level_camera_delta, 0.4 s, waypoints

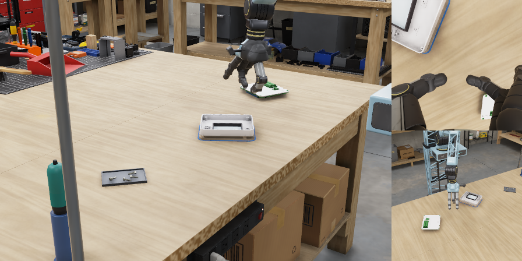R 180 512 1700, -8 100 0, -38 -3 93, 40, tips 0 -33 158, 30 125 157, 0 30 160, -30 124 157. Camera 602, 0 36 93, 100 1 0

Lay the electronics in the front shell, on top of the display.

R540503590500558506460t500518492i500488509m500474489r500489509
